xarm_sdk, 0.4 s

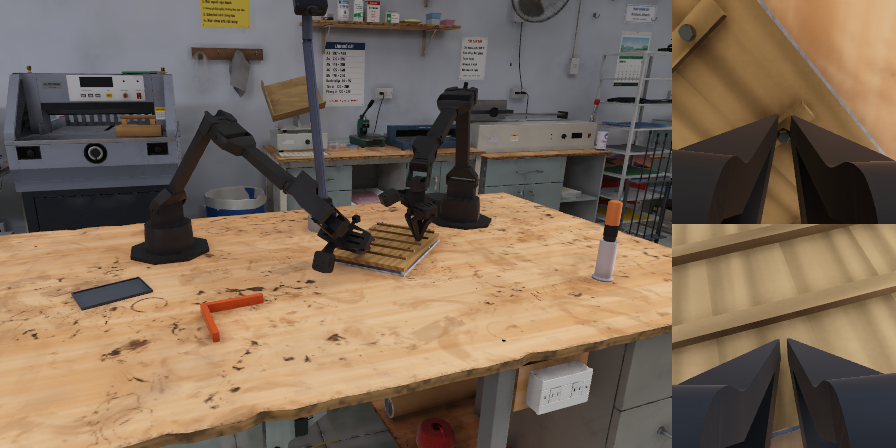R 330 -5 796, -37 65 -67, 87 49 0, 4. L 291 177 805, -1 1 -100, 100 -3 -1, 6. Camera 1417 -471 1230, -90 33 -29, 34 94 1
right.set_servo_cartesian([329.8, -4.5, 796.3, 179.9, -48.0, 119.7])
right.set_gripper_position(46)
left.set_servo_cartesian([291.0, 176.9, 805.5, -179.7, -0.5, 88.4])
left.set_gripper_position(79)

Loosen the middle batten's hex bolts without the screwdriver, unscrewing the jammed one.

right.set_servo_cartesian([329.9, -4.8, 796.3, 179.9, -48.0, 119.8])
left.set_servo_cartesian([289.5, 176.2, 805.4, -180.1, -0.6, 135.3])
left.set_gripper_position(16)
